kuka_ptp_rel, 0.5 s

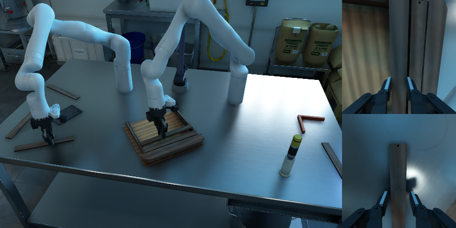R joints -42 59 -42 81 44 56 107, 582 -521 29, 1 0 -100, 89 46 0, 44. L joints 50 46 8 86 8 48 2, 480 -8 60, 15 15 -98, 78 59 21, 30. Camera 1415 218 914, -78 -15 -61, -19 98 0

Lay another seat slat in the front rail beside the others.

R: PTP_REL {A1 0.03, A2 0.03, A3 0.02, A4 -0.05, A5 0.00, A6 0.05, A7 0.03}
R: GRIP(26.5)
L: PTP_REL {A1 0.03, A2 -0.43, A3 -0.03, A4 1.53, A5 0.22, A6 -2.26, A7 -0.03}
L: GRIP(20.7)
